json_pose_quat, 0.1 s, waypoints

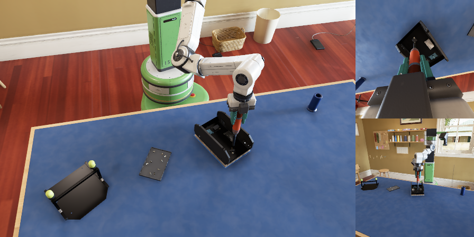R 904 -135 964, 5 0 -100, -36 -93 -2, 30. Base. Camera 1461 -676 1819, -59 29 -75, 45 90 0
{"arm": {"position": [0.904, -0.135, 0.964], "rotation": [0.003, -0.983, 0.181, -0.026], "gripper": 0.030}, "base": [0.000, 0.000, 0.000]}

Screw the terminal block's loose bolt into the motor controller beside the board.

{"arm": {"position": [0.903, -0.135, 0.964], "rotation": [0.002, -0.983, 0.182, -0.026], "gripper": 0.000}}
